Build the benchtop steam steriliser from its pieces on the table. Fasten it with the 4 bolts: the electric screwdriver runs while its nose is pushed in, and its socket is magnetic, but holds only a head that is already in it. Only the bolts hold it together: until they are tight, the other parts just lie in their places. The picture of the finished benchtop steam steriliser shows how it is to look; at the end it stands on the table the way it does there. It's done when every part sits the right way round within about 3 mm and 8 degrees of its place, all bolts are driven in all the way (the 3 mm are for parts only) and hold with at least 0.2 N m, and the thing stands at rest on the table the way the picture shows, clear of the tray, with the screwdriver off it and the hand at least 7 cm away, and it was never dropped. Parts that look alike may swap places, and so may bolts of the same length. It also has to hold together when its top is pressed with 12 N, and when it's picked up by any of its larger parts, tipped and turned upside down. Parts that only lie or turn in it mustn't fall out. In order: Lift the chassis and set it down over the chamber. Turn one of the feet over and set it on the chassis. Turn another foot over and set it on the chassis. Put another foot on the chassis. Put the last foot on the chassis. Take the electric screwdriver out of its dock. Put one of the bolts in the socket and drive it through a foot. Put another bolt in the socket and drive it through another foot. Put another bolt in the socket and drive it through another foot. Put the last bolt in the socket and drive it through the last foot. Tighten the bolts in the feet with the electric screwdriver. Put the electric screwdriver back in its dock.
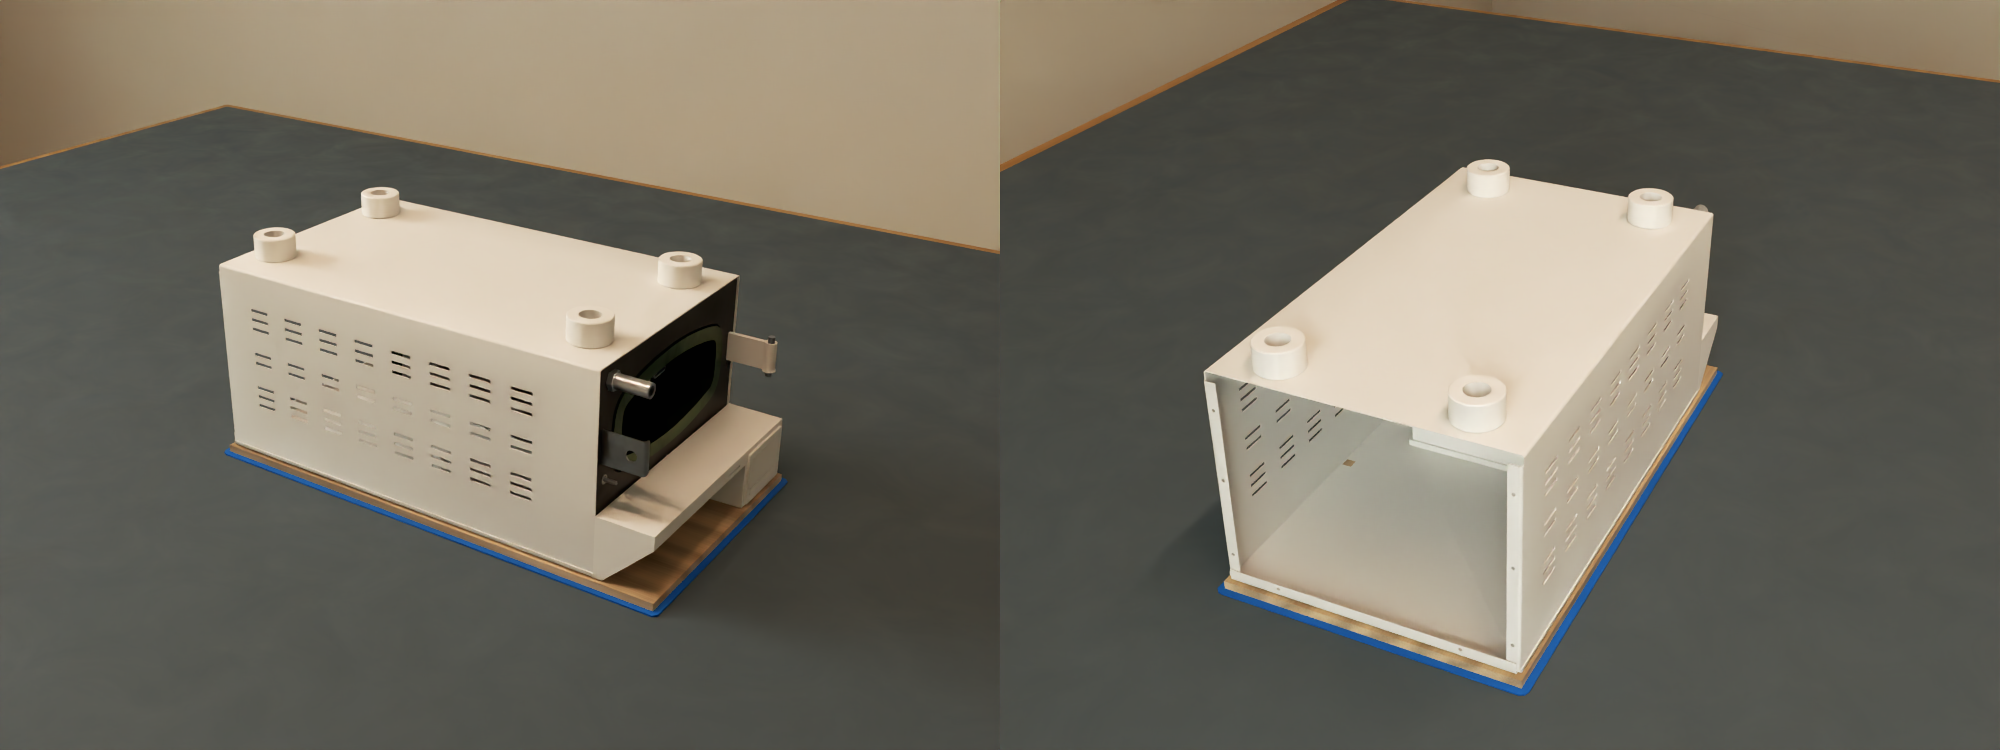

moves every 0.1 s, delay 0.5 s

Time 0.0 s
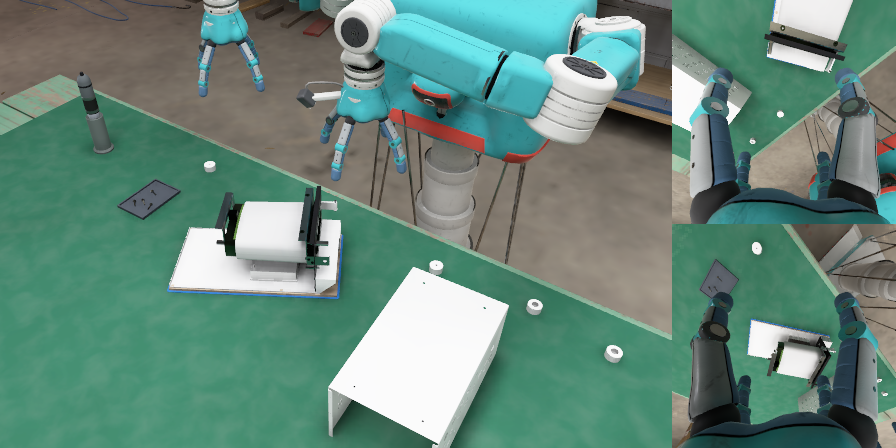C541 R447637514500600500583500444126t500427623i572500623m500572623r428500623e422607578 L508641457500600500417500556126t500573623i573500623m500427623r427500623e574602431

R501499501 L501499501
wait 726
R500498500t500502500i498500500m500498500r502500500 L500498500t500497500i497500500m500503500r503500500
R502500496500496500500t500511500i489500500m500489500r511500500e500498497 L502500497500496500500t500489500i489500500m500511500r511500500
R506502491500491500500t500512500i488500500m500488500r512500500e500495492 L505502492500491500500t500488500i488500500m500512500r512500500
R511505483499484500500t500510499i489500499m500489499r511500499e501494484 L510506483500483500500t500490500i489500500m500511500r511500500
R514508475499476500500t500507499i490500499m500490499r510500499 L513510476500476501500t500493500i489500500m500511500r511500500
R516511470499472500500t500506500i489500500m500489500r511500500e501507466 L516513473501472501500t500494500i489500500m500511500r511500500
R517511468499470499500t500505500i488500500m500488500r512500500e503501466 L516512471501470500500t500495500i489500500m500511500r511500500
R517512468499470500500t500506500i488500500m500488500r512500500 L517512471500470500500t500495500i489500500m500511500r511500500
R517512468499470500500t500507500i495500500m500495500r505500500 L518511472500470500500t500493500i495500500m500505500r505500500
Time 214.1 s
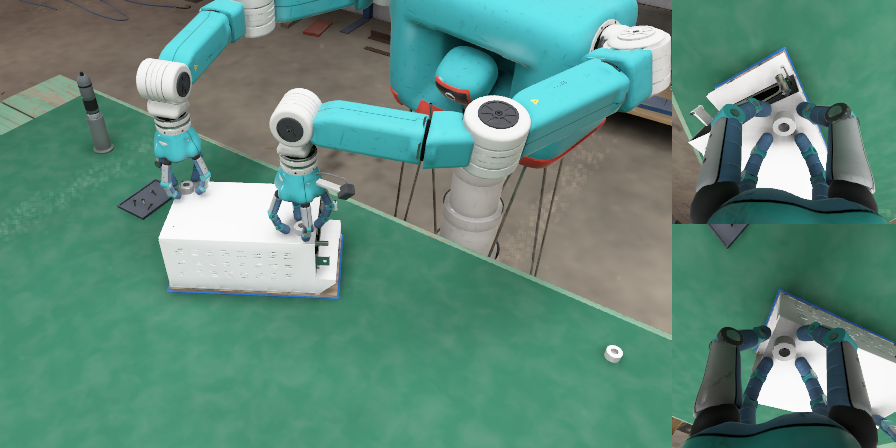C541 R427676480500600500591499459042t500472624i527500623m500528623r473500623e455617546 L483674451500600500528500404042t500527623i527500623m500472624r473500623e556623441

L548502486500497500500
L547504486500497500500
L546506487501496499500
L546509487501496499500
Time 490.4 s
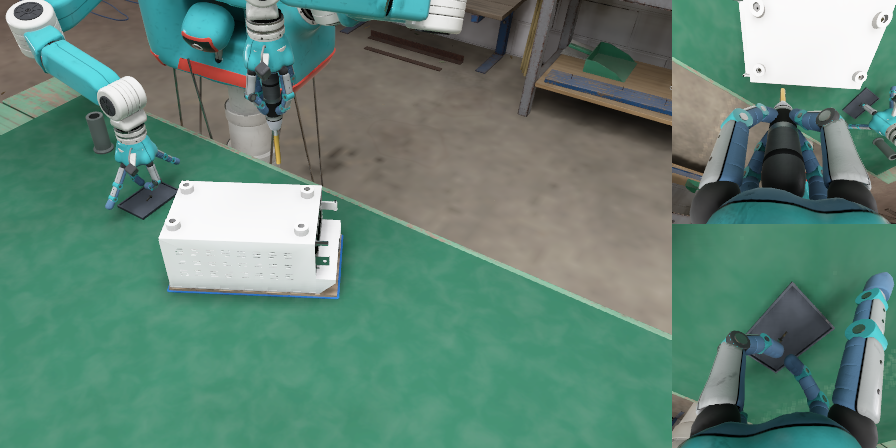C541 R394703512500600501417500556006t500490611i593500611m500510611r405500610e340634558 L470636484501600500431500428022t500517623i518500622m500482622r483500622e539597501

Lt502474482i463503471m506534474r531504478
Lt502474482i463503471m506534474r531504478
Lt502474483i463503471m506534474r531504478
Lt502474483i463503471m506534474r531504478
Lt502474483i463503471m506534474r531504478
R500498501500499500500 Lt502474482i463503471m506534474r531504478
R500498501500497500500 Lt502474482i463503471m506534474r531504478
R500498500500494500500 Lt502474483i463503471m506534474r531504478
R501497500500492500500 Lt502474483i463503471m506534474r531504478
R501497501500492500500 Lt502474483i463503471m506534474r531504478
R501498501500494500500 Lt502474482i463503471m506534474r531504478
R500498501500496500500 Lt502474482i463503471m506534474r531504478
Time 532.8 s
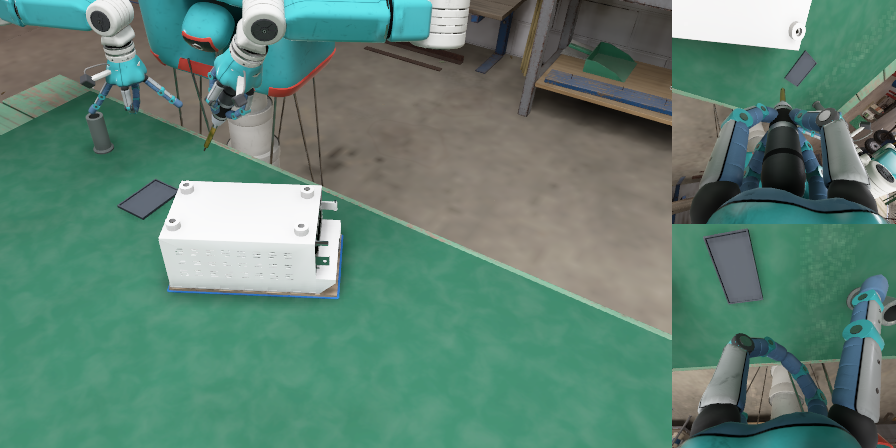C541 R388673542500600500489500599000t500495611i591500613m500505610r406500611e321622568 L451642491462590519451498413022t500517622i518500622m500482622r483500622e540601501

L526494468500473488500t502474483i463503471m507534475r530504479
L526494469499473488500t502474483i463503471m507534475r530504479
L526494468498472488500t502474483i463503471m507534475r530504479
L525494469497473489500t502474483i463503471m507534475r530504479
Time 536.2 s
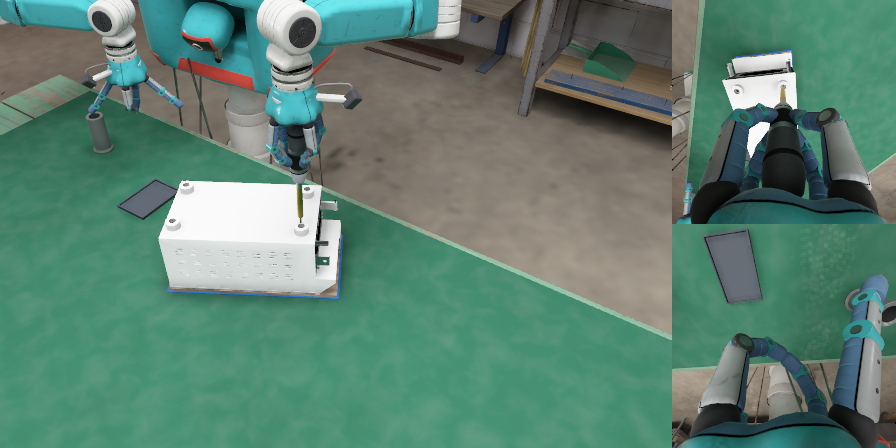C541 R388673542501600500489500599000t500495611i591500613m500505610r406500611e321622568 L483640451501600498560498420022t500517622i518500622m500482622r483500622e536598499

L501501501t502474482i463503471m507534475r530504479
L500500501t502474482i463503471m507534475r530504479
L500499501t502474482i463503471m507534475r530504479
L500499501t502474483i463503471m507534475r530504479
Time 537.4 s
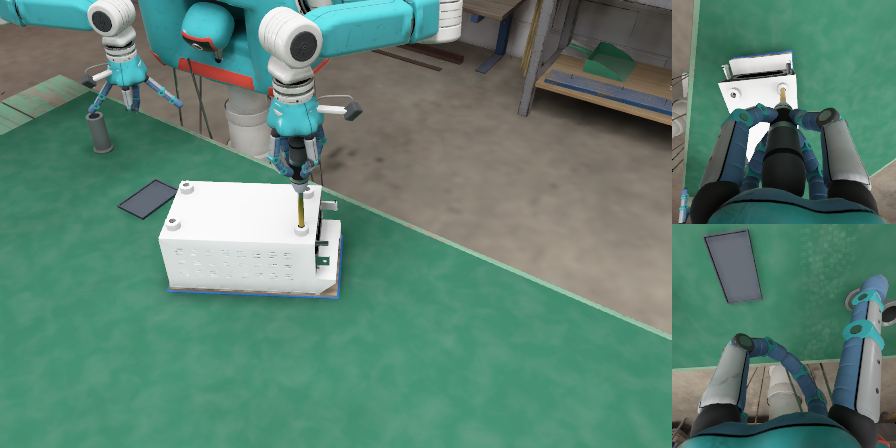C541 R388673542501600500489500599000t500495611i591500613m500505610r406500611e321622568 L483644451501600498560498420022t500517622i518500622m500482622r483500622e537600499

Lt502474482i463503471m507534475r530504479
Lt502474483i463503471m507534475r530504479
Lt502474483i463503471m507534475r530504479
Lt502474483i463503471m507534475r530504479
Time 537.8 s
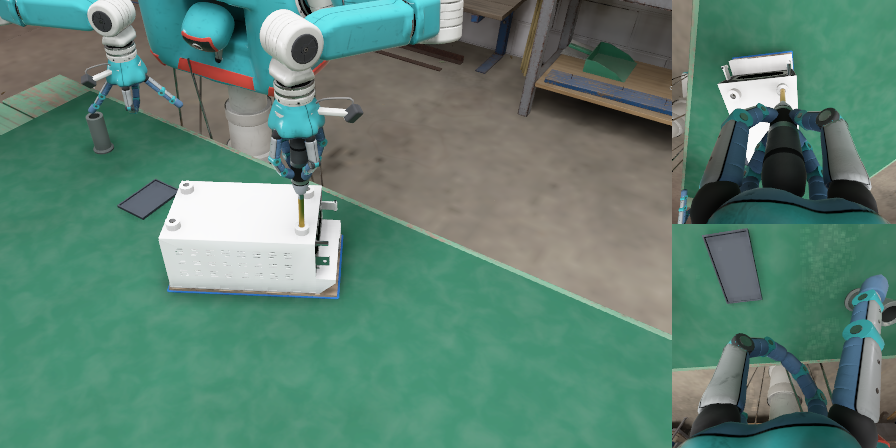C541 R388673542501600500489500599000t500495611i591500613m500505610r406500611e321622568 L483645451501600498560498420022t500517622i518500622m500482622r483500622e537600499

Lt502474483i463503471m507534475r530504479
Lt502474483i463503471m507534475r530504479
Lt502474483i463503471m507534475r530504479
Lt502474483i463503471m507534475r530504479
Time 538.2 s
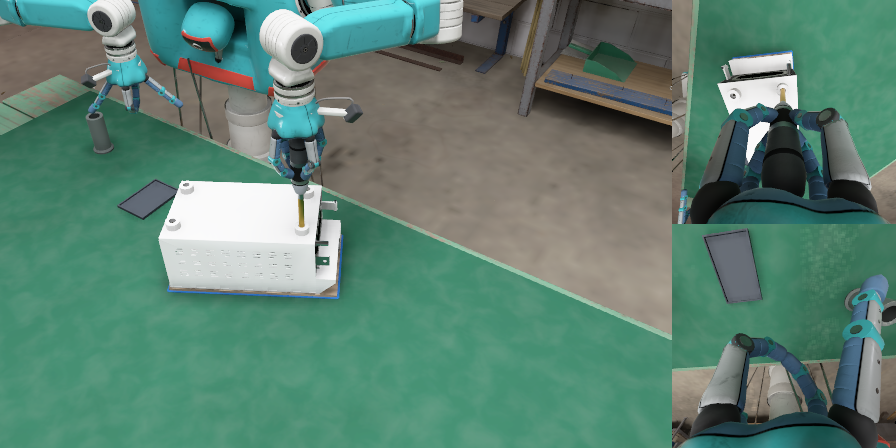C541 R388673542501600500489500599000t500495611i591500613m500505610r406500611e321622568 L483645451501600498560498420022t500517622i518500622m500482622r483500622e537600499

Lt502474483i463503471m507534475r530504479
Lt502474483i463503471m507534475r530504479
Lt502474483i463503471m507534475r530504479
Lt502474483i463503471m507534475r530504479
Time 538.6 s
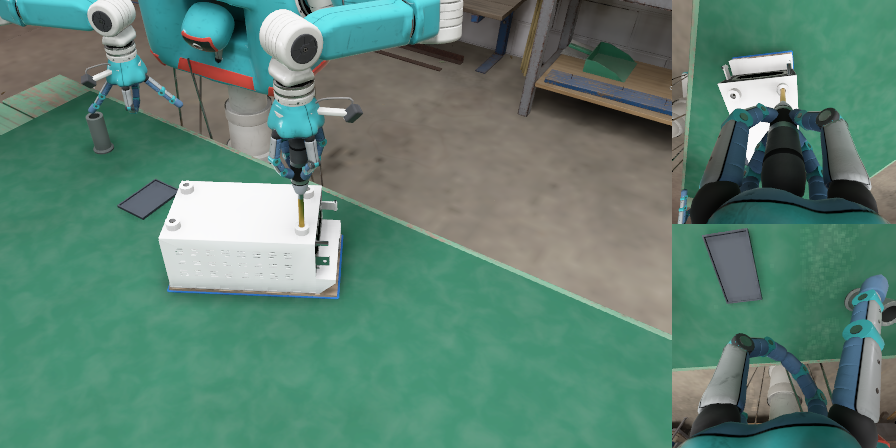C541 R388673542501600500489500599000t500495611i591500613m500505610r406500611e321622568 L483645451501600498560498420022t500517622i518500622m500482622r483500622e537600499

L501501501t502474483i463503471m507534475r530504479
L501502501t502474483i463503471m507534475r530504479
Lt502474483i463503471m507534475r530504479
L500502501t502474483i463503471m507534475r530504479
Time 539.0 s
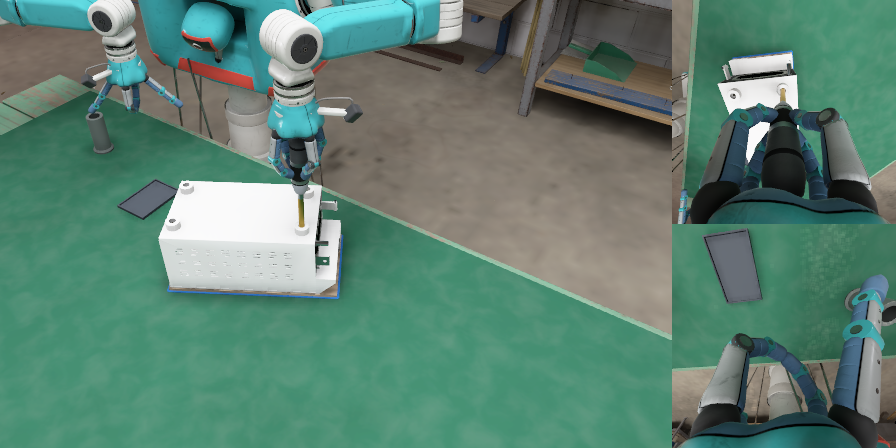C541 R388673542501600500489500599000t500495611i591500613m500505610r406500611e321622568 L483645451501600498560498420022t500517622i518500622m500482622r483500622e537600499

Lt502474483i463503471m507534475r530504479
L501502500t502474483i463503471m507534475r530504479
L501502500t502474483i463503471m507534475r530504479
Lt502474483i463503471m507534475r530504479
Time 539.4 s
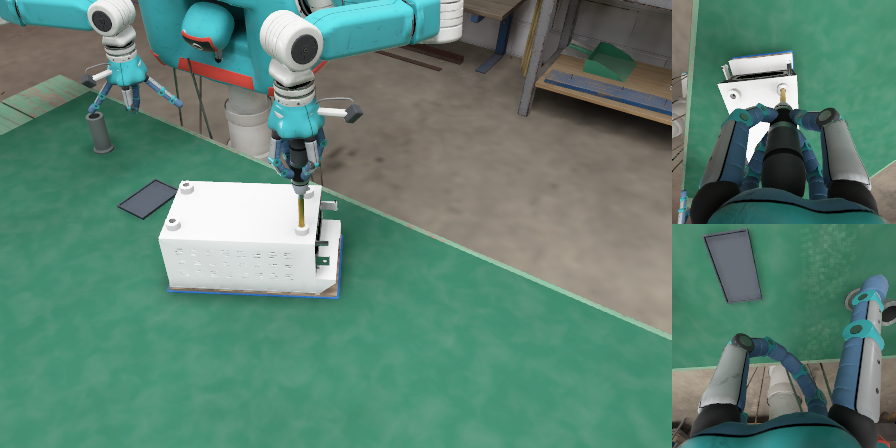C541 R388673542501600500489500599000t500495611i591500613m500505610r406500611e321622568 L483646451501600498560498420022t500517622i518500622m500482622r483500622e538600499

L500503501t502474483i463503471m507534475r530504479
Lt502474483i463503471m507534475r530504479
Lt502475483i463503471m507534475r530504479
Lt502475483i463503471m507534475r530504479
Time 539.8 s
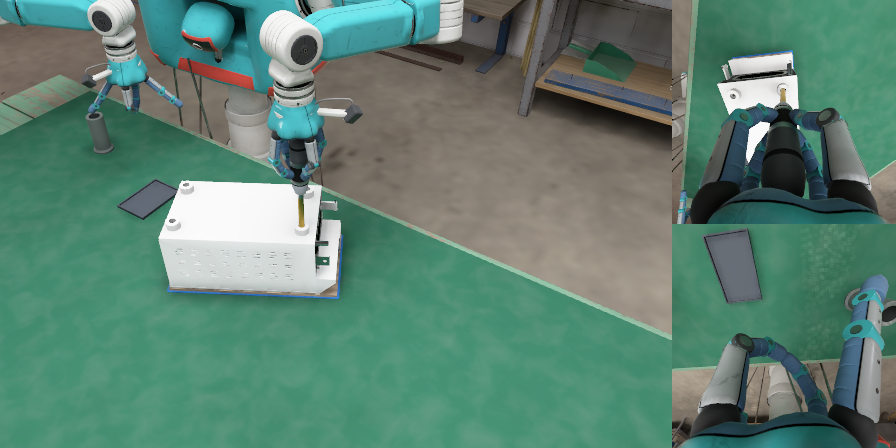C541 R388673542501600500489500599000t500495611i591500613m500505610r406500611e321622568 L483646451501600498560498420022t500517622i518500622m500482622r483500622e538600499

L501502500t502474483i463503471m507534475r530504479
L501503500t502474483i463503471m507534475r530504479
Lt502475483i463503471m507534475r530504479
Lt502475483i463503471m507534475r530504479
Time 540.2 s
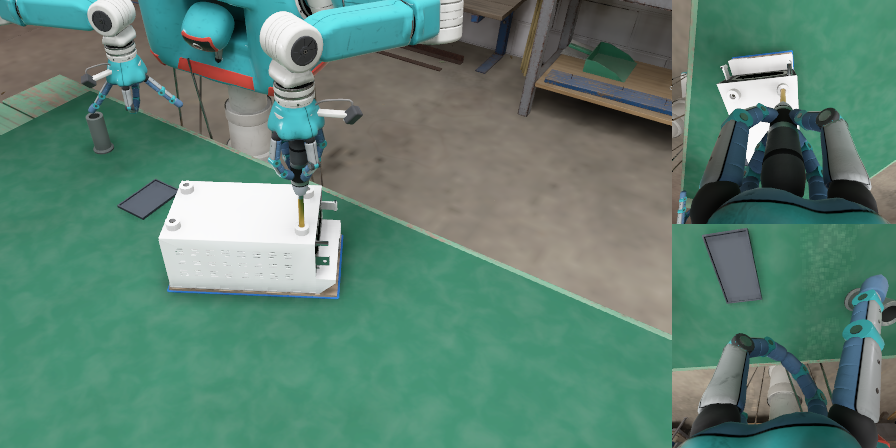C541 R388673542501600500489500599000t500495611i591500613m500505610r406500611e321622568 L483646452501600498560497420022t500517622i518500622m500482622r483500622e538600499

Lt502475483i463503471m507534475r530504479
Lt502474483i463503471m507534475r530504479
Lt502474483i463503471m507534475r530504479
L500503501t502475483i463503471m507534475r530504479
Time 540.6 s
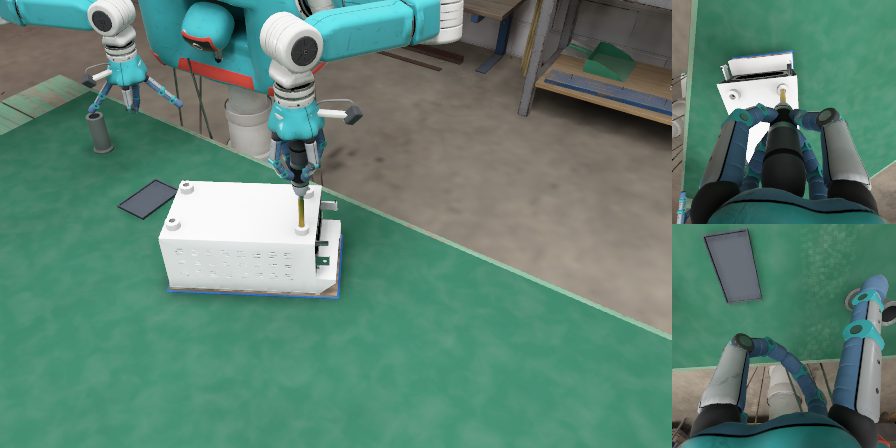C541 R388673542501600500489500599000t500495611i591500613m500505610r406500611e321622568 L483646451501600498560498420022t500517622i518500622m500482622r483500622e538600499

Lt502475483i463503471m507534475r530504479
Lt502475483i463503471m507534475r530504479
L501502500t502475483i463503471m507534475r530504479
L501503500t502475483i463503471m507534475r530504479
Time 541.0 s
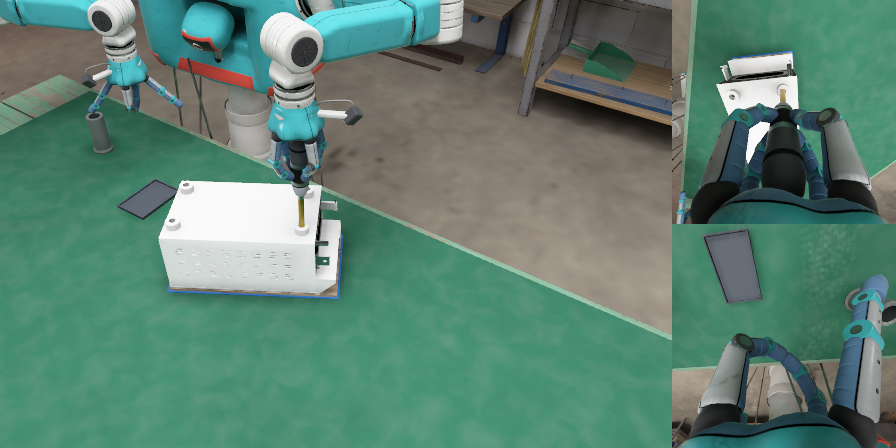C541 R388673542501600500489500599000t500495611i591500613m500505610r406500611e321622568 L483646451501600498560498420022t500517622i518500622m500482622r483500622e538600499

Lt502475483i463503471m507534475r530504479
Lt502475483i463503471m507534475r530504479
Lt502475483i463503471m507534475r530504479
Lt502475483i463503471m507534475r530504479
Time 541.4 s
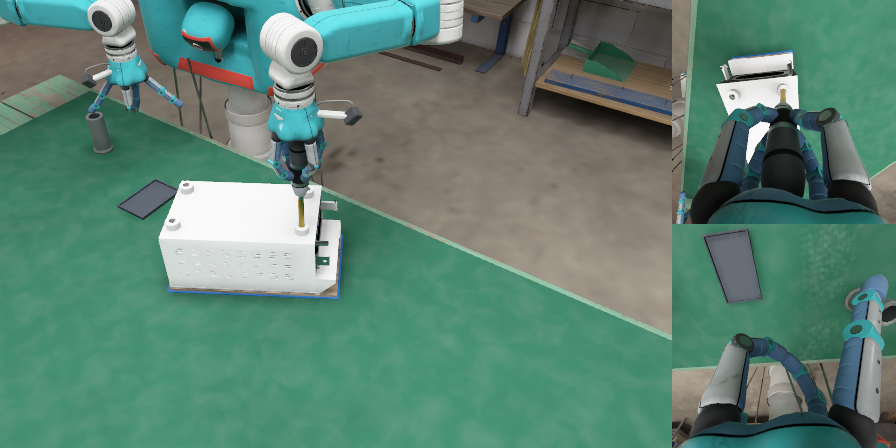C541 R388673542501600500489500599000t500495611i591500613m500505610r406500611e321622568 L483647452501600498560497420022t500517622i518500622m500482622r483500622e538601499

Lt502475483i463503471m507534475r530504479
Lt502475483i463503471m507534475r530504479
L501503500t502475483i463503471m507534475r530504479
Lt502475483i463503471m507534475r530504479
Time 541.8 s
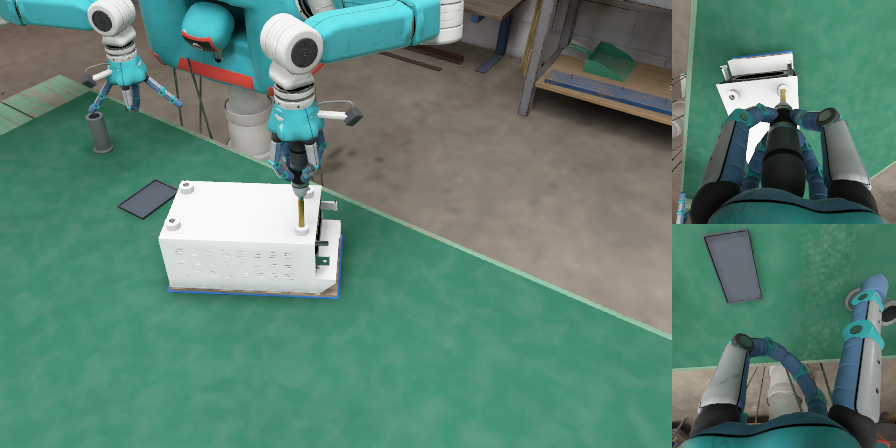C541 R388673542501600500489500599000t500495611i591500613m500505610r406500611e321622568 L483647452501600498560497420022t500517622i518500622m500482622r483500622e538601499

Lt502475483i463503471m507534475r530504479
Lt502475483i463503471m507534475r530504479
Lt502475483i463503471m507534475r530504479
L500503501t502475483i463503471m507534475r530504479
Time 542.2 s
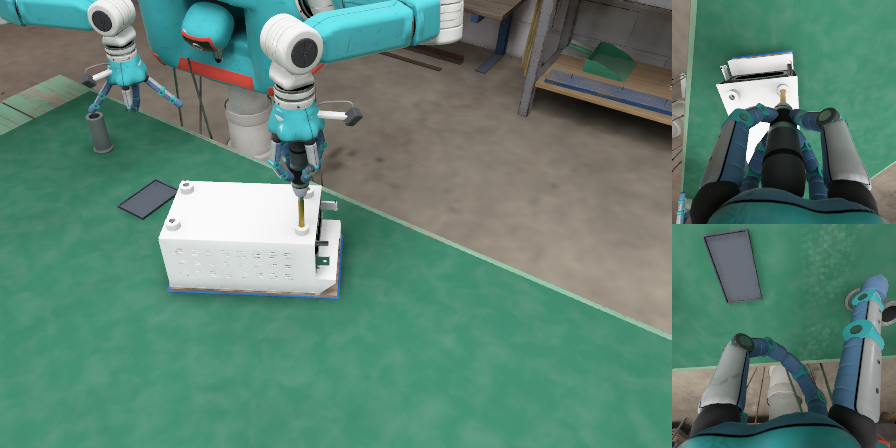C541 R388673542501600500489500599000t500495611i591500613m500505610r406500611e321622568 L483647452501600498560498420022t500517622i518500622m500482622r483500622e538601499

Lt502475483i463503471m507534475r530504479
Lt502475483i463503471m507534475r530504479
Lt502475483i463503471m507534475r530504479
L501503500t502475483i463503471m507534475r530504479
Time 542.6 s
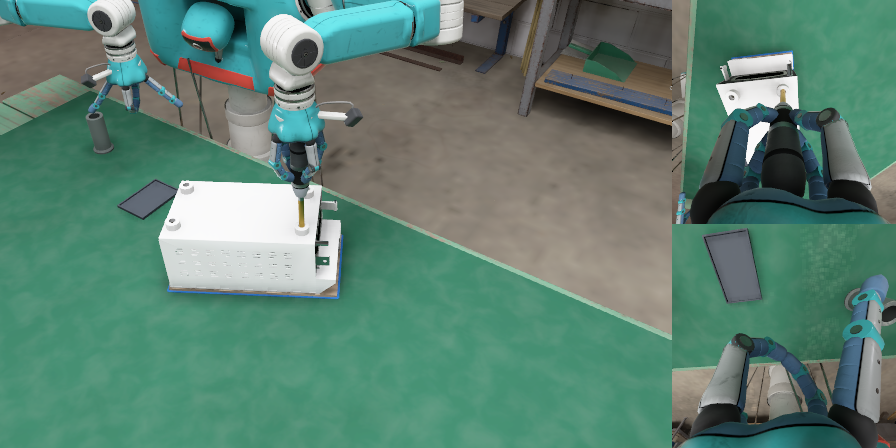C541 R388673542501600500489500599000t500495611i591500613m500505610r406500611e321622568 L483647451501600498560498420022t500517622i518500622m500482622r483500622e538601499

Lt502475483i463503471m507534475r530504479
Lt502475483i463503471m507534475r530504479
Lt502475483i463503471m507534475r530504479
Lt502475483i463503471m507534475r530504479
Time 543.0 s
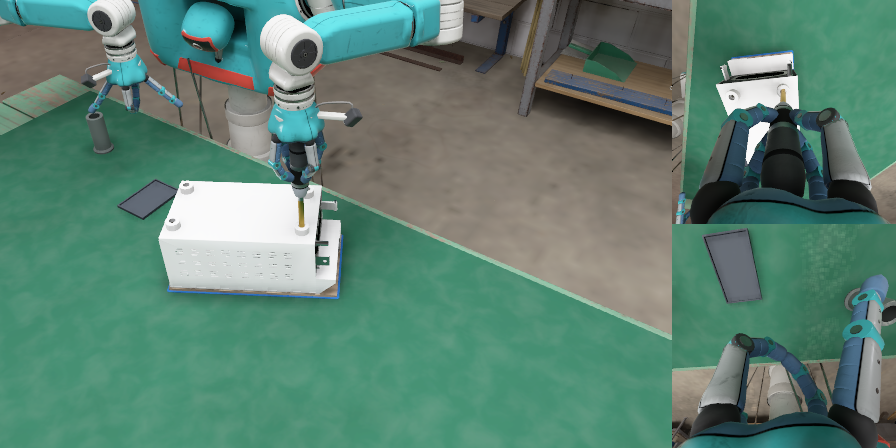C541 R388673542501600500489500599000t500495611i591500613m500505610r406500611e321622568 L483647452501600498560497420022t500517622i518500622m500482622r483500622e538601499

Lt502475483i463503471m507534475r530504479
Lt502475483i463503471m507534475r530504479
L501503500t502475483i463503471m507534475r530504479
Lt502475483i463503471m507534475r530504479
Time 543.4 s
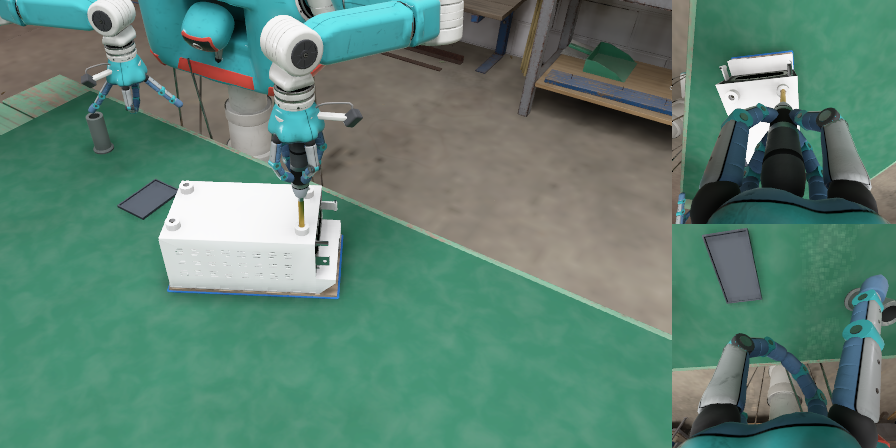C541 R388673542501600500489500599000t500495611i591500613m500505610r406500611e321622568 L483647452501600498560497420022t500517622i518500622m500482622r483500622e538601499

Lt502474483i464503473m507534475r530504479
Lt502474483i464503472m507534475r530504479
Lt502475483i464503472m507534475r530504479
Lt502475483i463503471m507534475r530504479
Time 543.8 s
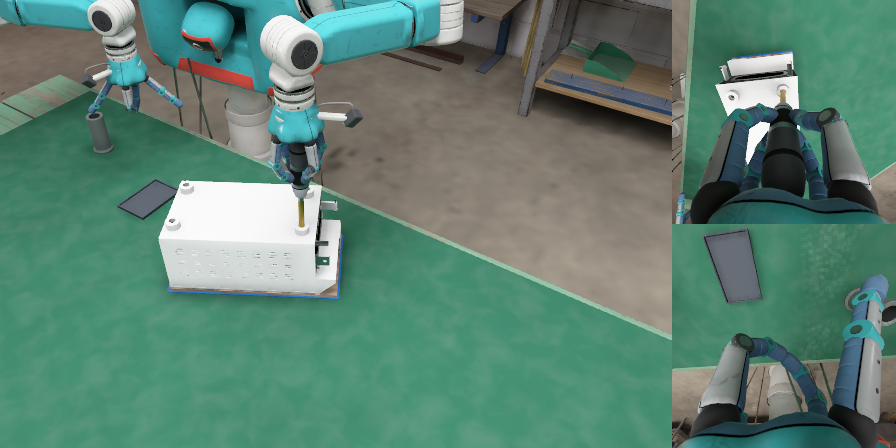C541 R388673542501600500489500599000t500495611i591500613m500505610r406500611e321622568 L483647451501600498560497420022t500517622i518500622m500482622r483500622e538601499

Lt502475483i463503471m507534475r530504479e499536493
Lt502474483i464503472m507534475r530504479
L502501500t502475483i464503473m507534475r530504479
L501496500t500474482m500535474r535500473
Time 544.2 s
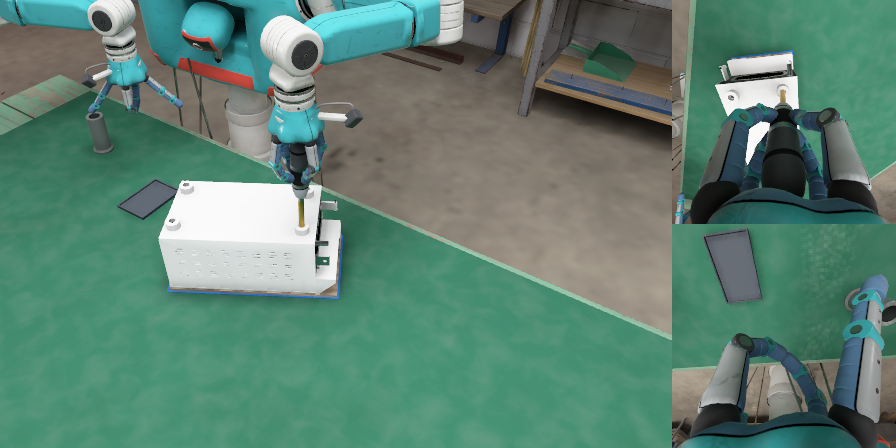C541 R388673542501600500489500599000t500495611i591500613m500505610r406500611e321622568 L483648451501600498560498420022t500517622i518500622m500482622r483500622e538601499

L501489502
L501480503
L500472508i464500472
L500477520
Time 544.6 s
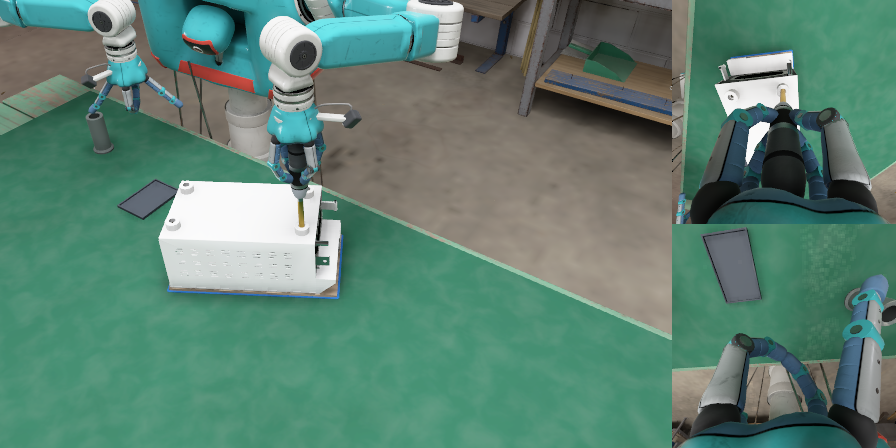C541 R388673542501600500489500599000t500495611i591500613m500505610r406500611e321622568 L483648451501600498560498420022t500517622i518500622m500482622r483500622e537610497

L502486531
L503493540
L502498542501500500500
L501503539
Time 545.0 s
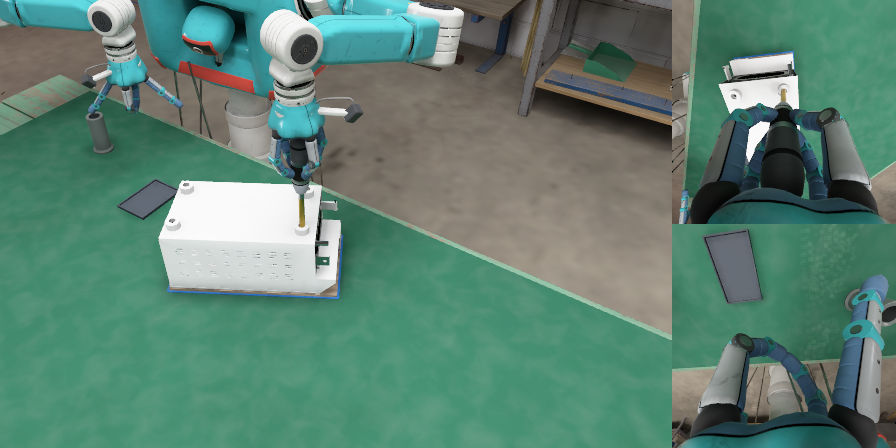C541 R388673541501600500489500599000t500495611i591500613m500505610r406500611e321622568 L483642452501600498560498420022t500517622i518500622m500482622r483500622e537607497

L501506530
L501506517
L500505508
hold
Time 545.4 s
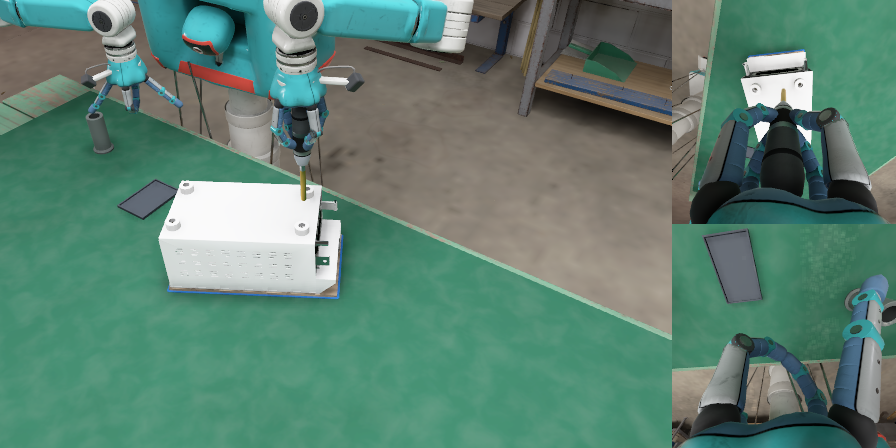C541 R388673542501600500489500599000t500495611i591500613m500505610r406500611e321622568 L484638468502600498560498420022t500517622i518500622m500482622r483500622e544604504

hold
hold
Lr535500474
hold
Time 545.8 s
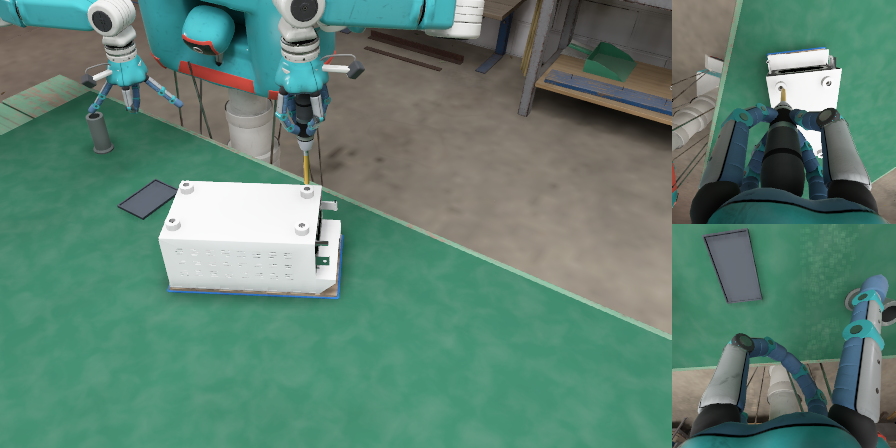C541 R388673542501600500489500599000t500495611i591500613m500505610r406500611e321622568 L484641477501600499560498420022t500517622i518500622m500482622r483500622e548602507

hold
hold
hold
hold
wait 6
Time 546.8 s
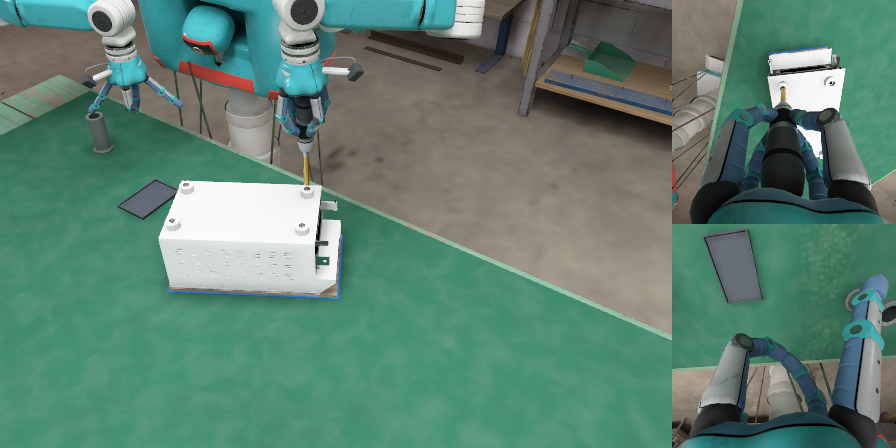C541 R388673542501600500489500599000t500495611i591500613m500505610r406500611e321622568 L484642477501600499560498420022t500517622i518500622m500482622r483500622e548602507

hold
L501498501i463500472
L500501501i463500471
L500504501
L500506501
L501506502
L501505502
L500503501m501535474
L500502501m501535474
L500503501m501535474
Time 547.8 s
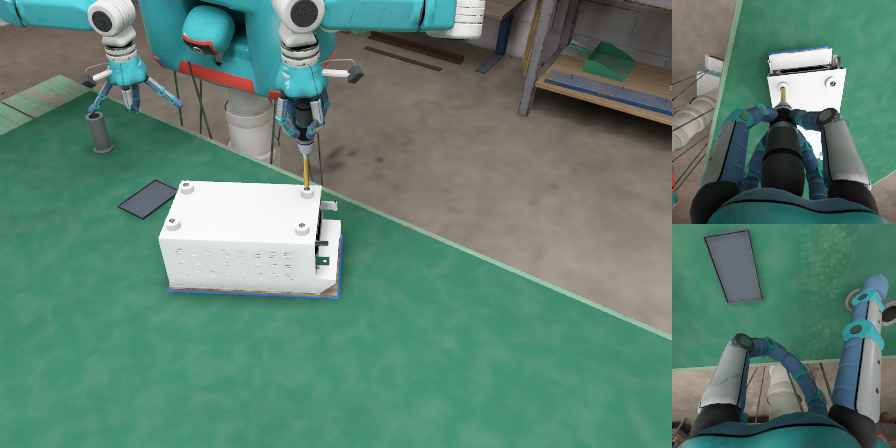C541 R388673542501600500489500599000t500495611i591500613m500505610r406500611e321622568 L484644477501600499560498420022t500517622i518500622m500482622r483500622e548603508

L501503501m501535474
L501503501m501535474
L501503501m501535474
L500503500m501535474
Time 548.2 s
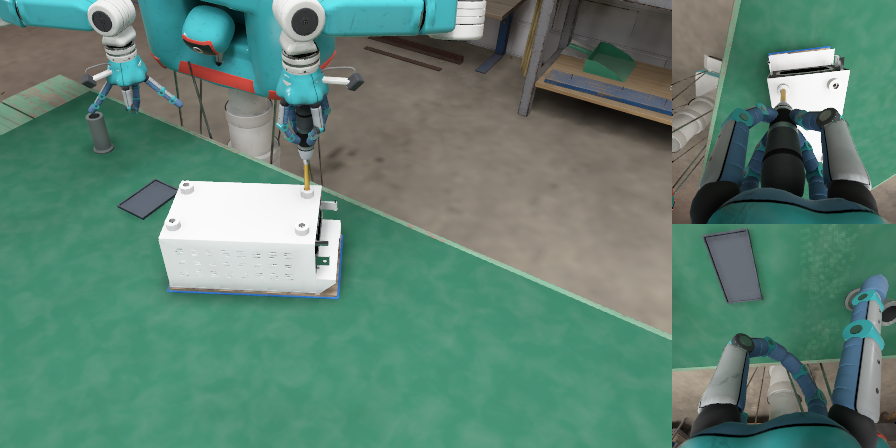C541 R388673542501600500489500599000t500495611i591500613m500505610r406500611e321622568 L484646477501600499560498420022t500517622i518500622m500482622r483500622e549603508

L500503501m501535474
Lm501535474
L501502501m501535474
Lm501535474
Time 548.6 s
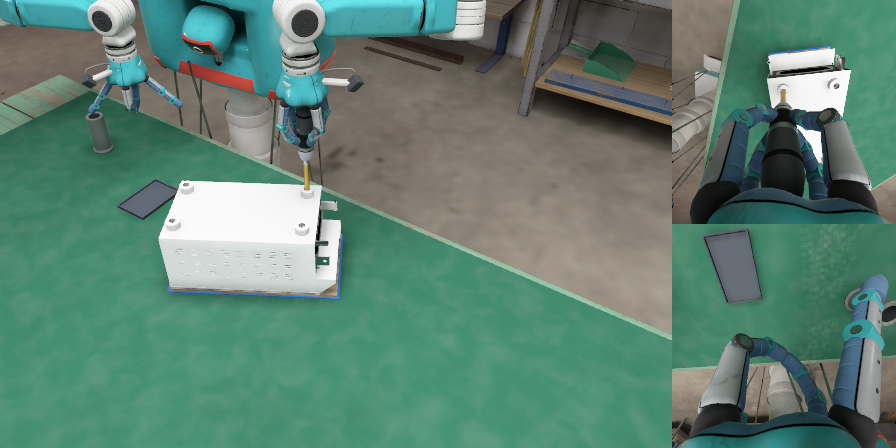C541 R388673542501600500489500599000t500495611i591500613m500505610r406500611e321623568 L484647477501600499560498420022t500517622i518500622m500482622r483500622e549603508

Lm501535474
Lm501535474
Lm501535474
Lm501535474
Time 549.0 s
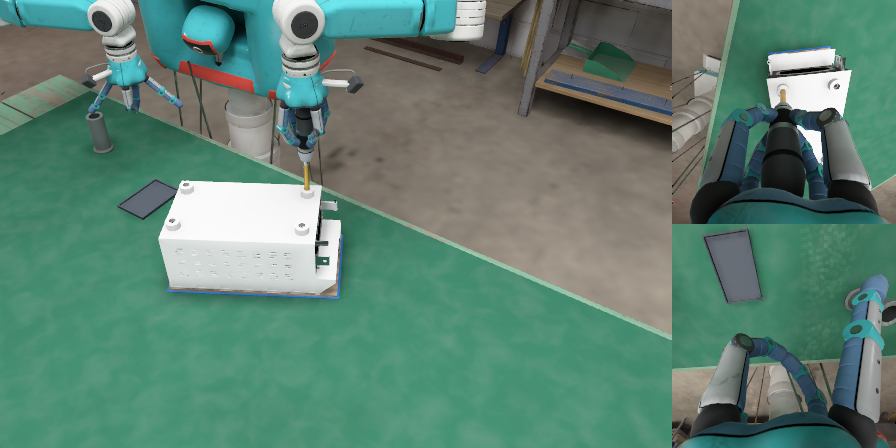C541 R388673542501600500489500599000t500495611i591500613m500505610r406500611e321623568 L484647477501600498560498420022t500517622i518500622m500482622r483500622e549604508

Lm501535474
Lt500474483m501535474
Lm501535474
Lm501535474
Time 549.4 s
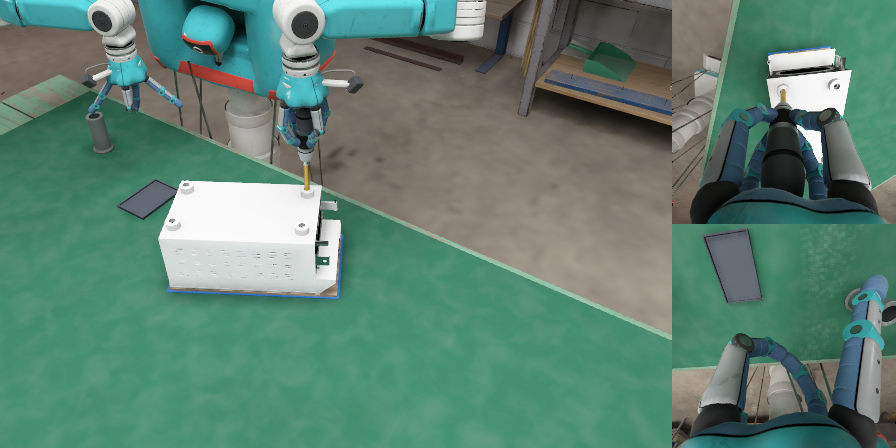C541 R388673542501600500489500599000t500495611i591500613m500505610r406500611e321623568 L484647477501600498560498420022t500517622i518500622m500482622r483500622e549604508

Lm501535474
L500497501m501535474
L500492501m501535474
L499484501m501535474
